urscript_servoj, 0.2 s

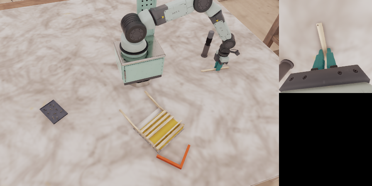R joints -90 69 -16 77 25 37 161, 99 530 20, 0 0 -100, 99 -12 0, 13. Camera 901 -280 1010, -59 19 -78, 30 95 0
servoj([-1.5645, 1.1974, -0.2787, 1.3517, 0.4327, 0.6516, 2.8023])
rq_move(219)

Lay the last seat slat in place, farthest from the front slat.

servoj([-1.5857, 1.1382, -0.3033, 1.3940, 0.4086, 0.6803, 2.7949])
rq_move(232)
